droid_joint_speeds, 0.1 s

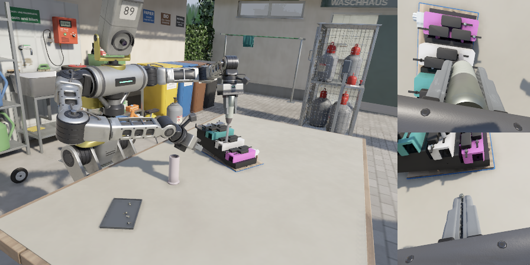R joints 73 37 -87 101 -87 31 -21, 474 28 122, 21 80 -56, 97 -26 -1, 2. L joints 94 48 -76 92 -90 97 15, 506 235 239, 16 -8 -98, -47 -88 0, 34. Torso joints 347. Base. Camera 963 -850 526, -46 83 -32, 86 51 7

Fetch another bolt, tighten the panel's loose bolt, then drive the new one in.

[0.00, 0.01, 0.00, 0.01, -0.01, 0.00, 0.01, 1.00, 0.10, -0.03, 0.04, -0.05, 0.05, 0.11, 0.00, 0.78, 0.000, 0.000, 0.000, 0.00]
